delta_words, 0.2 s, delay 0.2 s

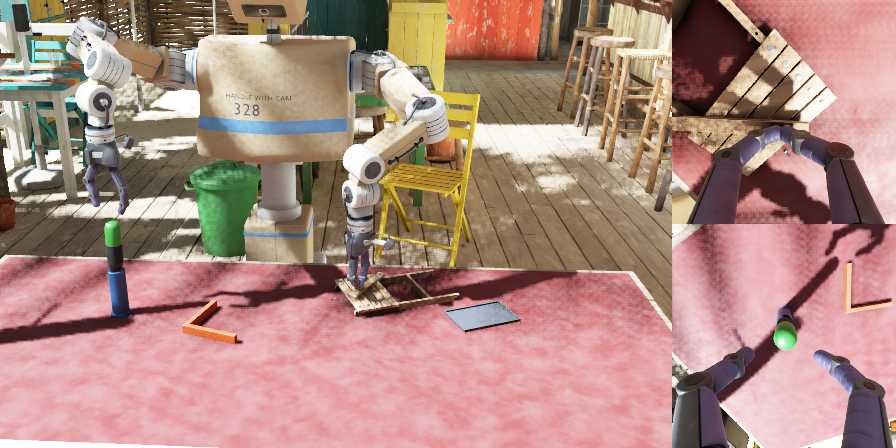R -501 557 1495, 0 100 0, 84 0 -55, 64, tips 0 -41 146, 0 40 146. L 57 776 1537, -1 100 0, -42 0 -91, 0, tips 0 2 142, 0 -8 144. Base. Camera 828, 0 37 93, 100 0 0

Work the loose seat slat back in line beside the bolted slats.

R right 0 open 1t500500500i500501500 L right 4 down 14 away 2 ccw 1t500496500i500514496
